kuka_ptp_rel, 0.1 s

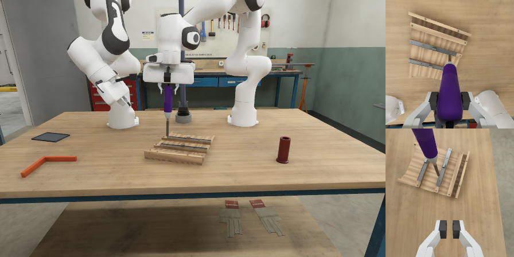R joints 10 -9 -1 150 53 46 59, 469 -219 979, 0 59 -81, 100 -1 0, 9. L joints 18 5 30 125 0 48 49, 425 -57 1024, 0 -6 -100, 0 -100 6, 33. Camera 1343 5 1186, -94 4 -33, 4 100 0

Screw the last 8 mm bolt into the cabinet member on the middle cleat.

R: PTP_REL {A1 -0.40, A2 -0.41, A3 -0.10, A4 -0.04, A5 -1.31, A6 0.14, A7 0.71}
R: GRIP(9.4)
L: PTP_REL {A1 0.65, A2 1.20, A3 -0.01, A4 -0.71, A5 -1.37, A6 0.28, A7 1.62}
L: GRIP(0.1)
